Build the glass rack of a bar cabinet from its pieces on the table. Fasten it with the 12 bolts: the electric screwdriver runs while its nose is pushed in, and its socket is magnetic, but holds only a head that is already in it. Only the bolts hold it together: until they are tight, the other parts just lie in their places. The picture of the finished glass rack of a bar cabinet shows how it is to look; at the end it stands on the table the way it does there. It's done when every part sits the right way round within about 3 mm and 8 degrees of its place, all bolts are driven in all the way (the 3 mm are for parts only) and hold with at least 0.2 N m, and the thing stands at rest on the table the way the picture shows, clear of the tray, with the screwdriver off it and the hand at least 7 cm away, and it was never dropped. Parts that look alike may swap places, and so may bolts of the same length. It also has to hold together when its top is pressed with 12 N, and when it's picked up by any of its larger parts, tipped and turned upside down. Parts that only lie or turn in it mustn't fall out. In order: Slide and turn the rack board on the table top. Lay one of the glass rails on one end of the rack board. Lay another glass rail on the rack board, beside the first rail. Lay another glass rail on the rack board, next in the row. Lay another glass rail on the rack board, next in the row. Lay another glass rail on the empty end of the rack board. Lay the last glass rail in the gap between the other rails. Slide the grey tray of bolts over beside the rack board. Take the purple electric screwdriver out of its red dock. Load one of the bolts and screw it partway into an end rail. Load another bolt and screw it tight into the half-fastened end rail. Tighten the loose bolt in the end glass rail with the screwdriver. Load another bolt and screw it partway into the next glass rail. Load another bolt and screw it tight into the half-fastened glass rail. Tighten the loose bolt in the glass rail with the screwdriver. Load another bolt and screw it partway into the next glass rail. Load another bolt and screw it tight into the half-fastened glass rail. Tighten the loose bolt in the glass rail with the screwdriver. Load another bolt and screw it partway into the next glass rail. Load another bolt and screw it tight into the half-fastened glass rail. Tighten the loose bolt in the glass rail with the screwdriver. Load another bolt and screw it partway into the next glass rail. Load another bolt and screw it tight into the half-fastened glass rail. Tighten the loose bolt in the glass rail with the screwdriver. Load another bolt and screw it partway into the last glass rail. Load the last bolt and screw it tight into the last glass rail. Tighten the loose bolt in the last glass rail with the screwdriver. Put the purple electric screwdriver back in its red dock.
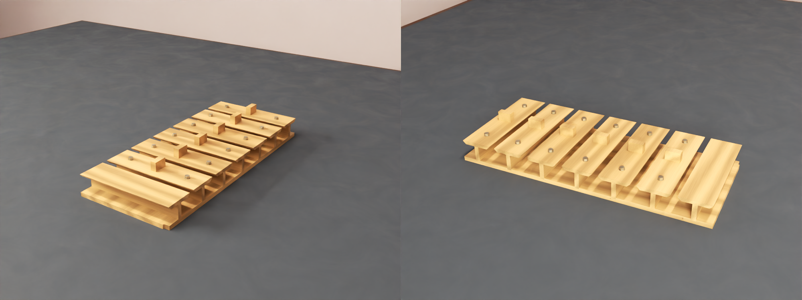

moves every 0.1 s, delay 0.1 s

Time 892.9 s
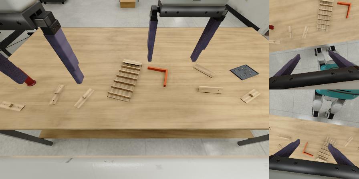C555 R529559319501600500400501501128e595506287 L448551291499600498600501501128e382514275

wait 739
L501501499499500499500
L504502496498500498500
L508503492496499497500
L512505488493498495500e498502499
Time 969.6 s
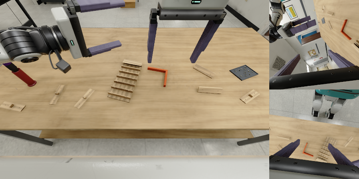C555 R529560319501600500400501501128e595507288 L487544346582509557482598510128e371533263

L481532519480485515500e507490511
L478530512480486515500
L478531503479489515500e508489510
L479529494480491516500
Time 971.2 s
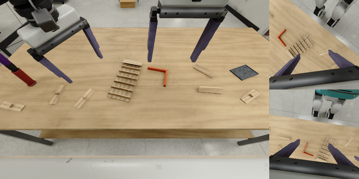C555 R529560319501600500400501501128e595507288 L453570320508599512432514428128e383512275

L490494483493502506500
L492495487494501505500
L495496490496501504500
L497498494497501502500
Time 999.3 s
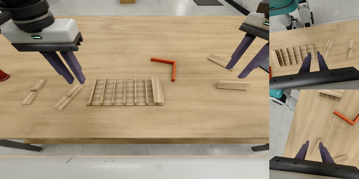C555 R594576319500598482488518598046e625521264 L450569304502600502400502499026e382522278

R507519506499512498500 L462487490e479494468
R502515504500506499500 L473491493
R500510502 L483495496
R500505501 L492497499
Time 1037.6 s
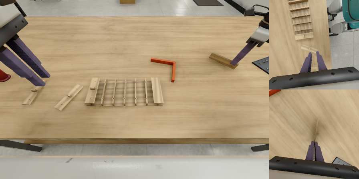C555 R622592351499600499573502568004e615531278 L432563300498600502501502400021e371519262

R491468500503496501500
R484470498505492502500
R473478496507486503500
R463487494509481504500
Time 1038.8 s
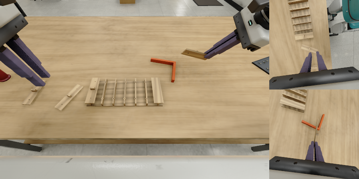C555 R574577344468590530501469595004e628534260 L432563300498600501501501400021e371519262

R447497488513474507500 L503500501500500499500
R448497488513473507500 L508501503500500497505
R448497489514473506500 L518502506500500494500
R447497488514473506500 L529503508500500490500
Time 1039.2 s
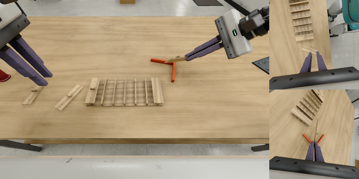C555 R548576339446579530465447577004e628538259 L436563302503600501501501400021e372519264

R447497487513474506500 L540504511500500486500
R448496487513474506500e490508516 L548505513500500484500
R448495486514474506500 L552504513500500483500
R449496486513474506500 L554503513501500482505
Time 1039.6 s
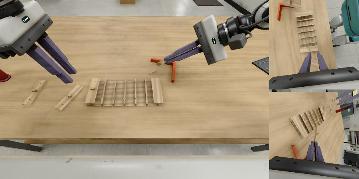C555 R524574334430568521445430545004e624543266 L456565307524597501501500400026e376521270

R450497486513474505500 L554502515501500481500e509509514
R453499487513476505500 L551501516500500482500
R457502488511480505500 L544501514500500484500
R462506491508485504500 L535502511501500487503
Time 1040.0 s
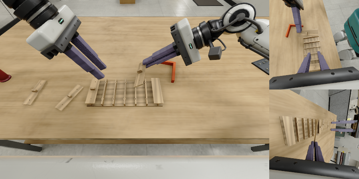C555 R503574328420560505441420511004e614549277 L477566313548588500501500400031e380526277

R470508495505491502500 L524502507501500491500
R478509497502495501500 L514501504501499494500
R486507498501498500500
R493505500 L501500500500500499500
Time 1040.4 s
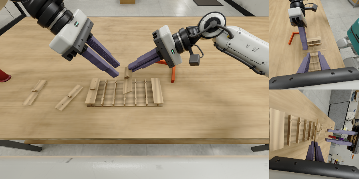C555 R493577327419558500442419501004e607553282 L485567315556583501502501400034e382528278

R498502500
hold
R500500500
hold
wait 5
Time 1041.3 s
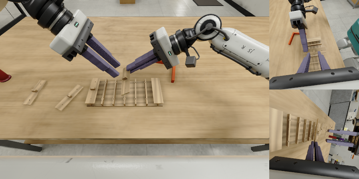C555 R492578327419558500442419501004e607553282 L485567315556583501502500400034e382529279

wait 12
L500501500
L502504500
L505509500500500501500
L509515500
L511518500
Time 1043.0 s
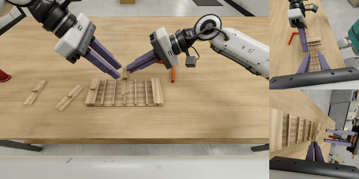C555 R492578327419558500442419501004e607553282 L487570315555583501501500400034e383530280

L510517500500499500500
L509514500
L506509500
L503505500
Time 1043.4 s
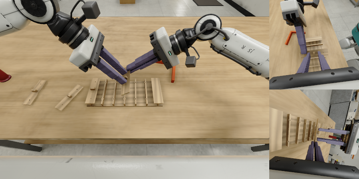C555 R492578327419558500442419501004e607553282 L490576315555584501502500400034e385532282

L501502500
L501500500500500500466
hold
hold
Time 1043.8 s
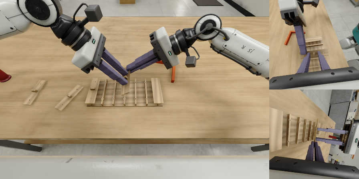C555 R492578327419558500442419501004e607553282 L491577315555583501502500400034e385532282

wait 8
R500500500500500500514
hold
hold
hold
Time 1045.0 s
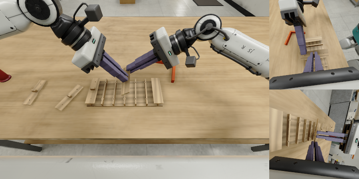C555 R492578327419558500442419501004e607553282 L491577315555583501502500400007e385532282

hold
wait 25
R501499500
R505497500
R511493500
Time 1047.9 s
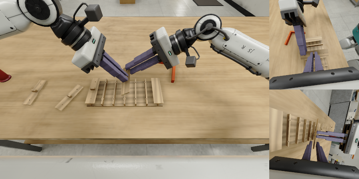C555 R492578327419558500442419501018e607553282 L491577315555583501502500400007e385532282

R519488500
R527484497500500498500 L498501500500500502500
R535482493500500495500 L494502501500500506500
R541484489500500490500 L487504500500500512500
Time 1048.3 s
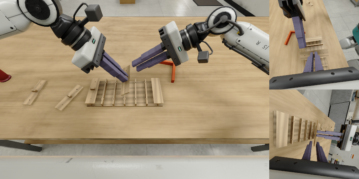C555 R500573326419559500441419501018e612551279 L491577315554584501502500400007e385532282

R547489485500500484500 L478506499500501520500
R550493481500500480500 L471508500500501526500
R552497477499499477500 L467512501500500529500
R552498476499499476500e509475490 L469514500500500527500
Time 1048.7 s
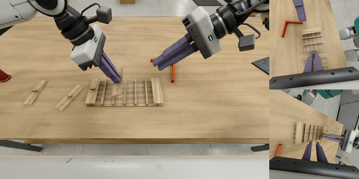C555 R523567319437578501422437501018e621539271 L480580315525597501501501400007e394524288

R552498478499500475500 L477514501500500520500
R553498479500500475500 L486513500500500513500
R552498478499499474500 L494512500
R549496478499500476500 L499507500
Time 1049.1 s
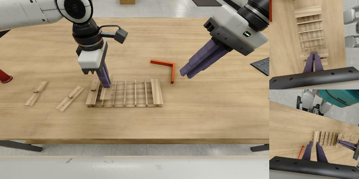C555 R546568309469595501405469501018e624532267 L471588315498600501501501400007e399522292

R544496480499500478500
R536497484499500482500e503486493
R524498490500500488500 Le501499499
R514498494500500493500
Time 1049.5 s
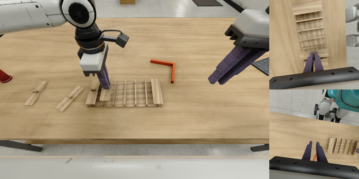C555 R564564301497600501400497501018e625525264 L471588315498600501501501400007e399521291

R506499498
hold
R500500500
hold
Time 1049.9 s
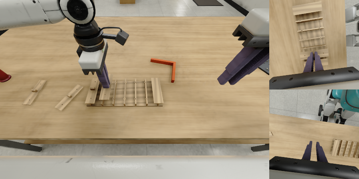C555 R567564300501600501400501501018e625525263 L471588315498600501501501400007e399521291

hold
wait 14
L499502500
L496504500
L493507500
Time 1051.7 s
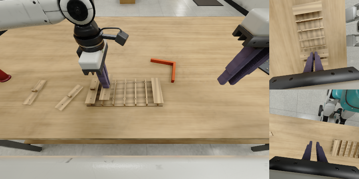C555 R567564300501600500400501501018e625525264 L471588315498600501501501400007e399521291

L490511500
L491512500
L494511500
L497508499
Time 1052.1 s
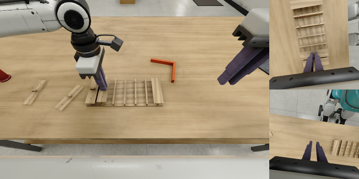C555 R567564300501600500400501501018e625525264 L467593315499600501501501400007e396523290

L499504500
L500502500
hold
L500500500
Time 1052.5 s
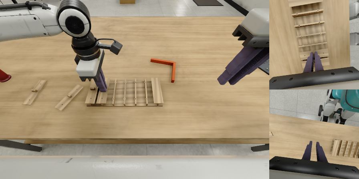C555 R567564300501600500400501501018e625525264 L467595315498600501501501400007e395525290

hold
hold
Le500521502
hold
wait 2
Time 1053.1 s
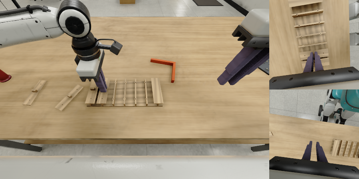C555 R567564300501600500400501501018e625525264 L467595315499600501501501400007e395530290

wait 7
L500500500500500500514
hold
hold
hold
hold
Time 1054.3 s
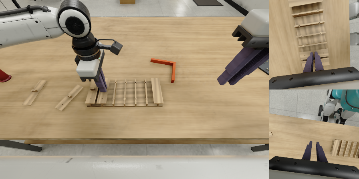C555 R567564300501600500400501501018e625525264 L467595315498600501501501400019e395530290

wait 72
L500499500
L500496500
L500489500
L500481500
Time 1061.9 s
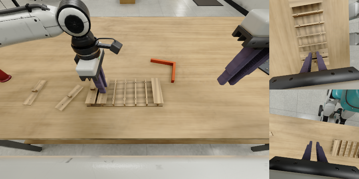C555 R567564300501600500400501501018e625525264 L467593315498600501501501400021e395530290

L496475500500502500504
L488474499500504500500
L477478497500507500500
L466487495500511500500
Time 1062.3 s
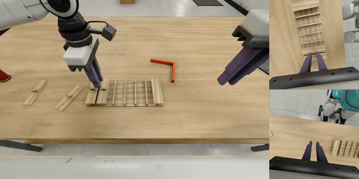C555 R567564300501600500400501501018e625525264 L463583315499600501497501400025e394526289

L458494494500515500504
L452500494500517501500
L452504494500516501500e469504466
L456508495500515501500
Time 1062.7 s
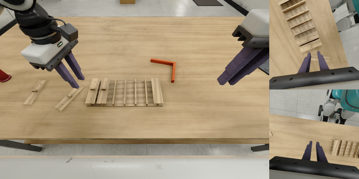C555 R567564300501600500400501501018e625525264 L444581312499600502474502403029e381527278

L464511497500512500503
L475514497499508500500
L485515498500505501500
L494513499
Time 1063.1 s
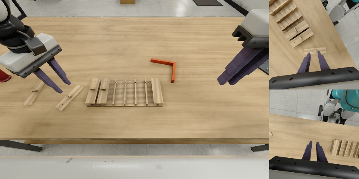C555 R567564300501600500400501501018e625525264 L430586311500600502459502409032e372530265

L498509500
L500504500
L500501500500500500500
hold
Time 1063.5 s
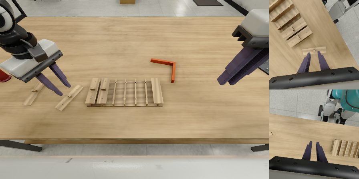C555 R567564300501600500400501501018e625525264 L429589311499600503458502409032e371531264

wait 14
L500501500
L500505500
L500510499
L500516499
L500520499
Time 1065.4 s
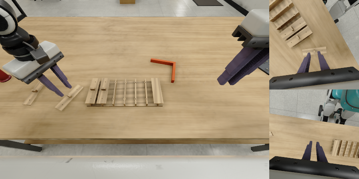C555 R567564300501600500400501501018e625525264 L429592310499600502458502409032e370533263

L500519499
L501515499
L500510500
L500506500
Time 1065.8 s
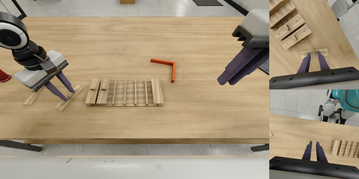C555 R567564300501600500400501501018e625525264 L429599310499600502458502409032e370535263

hold
L500501500500500500468
hold
hold
hold
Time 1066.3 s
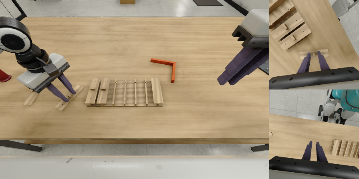C555 R567564300501600500400501501018e625525264 L429601310499600502458502409032e370535263

hold
hold
hold
hold
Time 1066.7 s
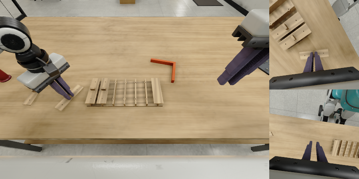C555 R567564300501600500400501501018e625525264 L429601310499600502458502409007e370535263

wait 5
Le503528501
hold
hold
hold
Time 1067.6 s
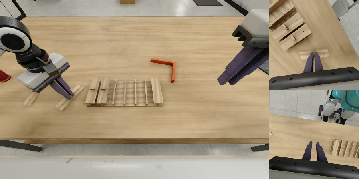C555 R567564300501600500400501501018e625525264 L430601310499600502458502409007e371542263

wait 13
L500499500
L501496500
L501491501
L501481501
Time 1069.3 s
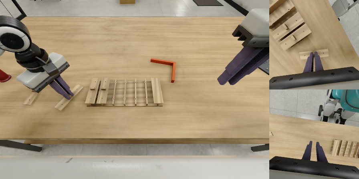C555 R567564300501600500400501501018e625525264 L429600310499600502458502409007e371542263

L503473500
L511471501499497500500
L521473502499494500500
L534481503500492500500e520488529
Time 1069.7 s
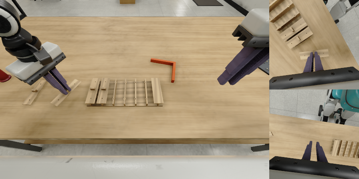C555 R567564300501600500400501501018e625525264 L432590310499600502460502408007e373539267

L545489504500490500500e526486533
Re500498500 L551494505500488500500e531484535
L553497505500488500500e535484534
Re499502501 L552498506500488500500
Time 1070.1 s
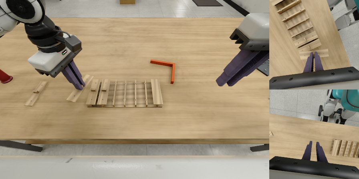C555 R567566300501600500400501501018e625526263 L450586312498600502474501403007e384535281

L551498505501487499500e539494528
L547501503500488499500
L542501503501490499500
L531507502500492499500
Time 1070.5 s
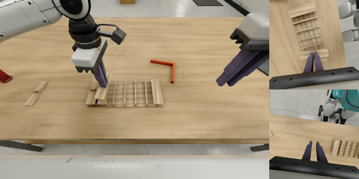C555 R567566300501600500400501501018e625526264 L474585314497600501494501400007e405532296

L520510501500495499500
L510510501
L504507501
L501503500
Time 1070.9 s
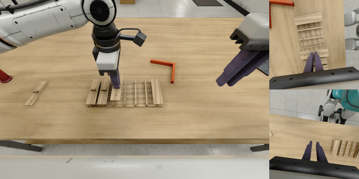C555 R567566300501600500400501501018e625526263 L482588315498600501500501400007e410533297

L500501500
L500500500500499500500
hold
L500500500
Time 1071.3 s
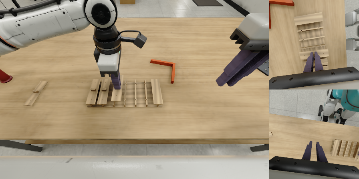C555 R567566300501600500400501501018e625526263 L482589315498600501501501400007e410534297

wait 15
L498502500
L495505500
L492510500
L490513501
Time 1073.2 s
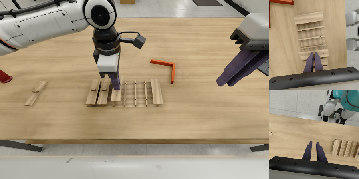C555 R567566300501600500400501501018e625526263 L481590315498600501501501400007e409534297

L492512501
L495510500
L498507500
L500504500
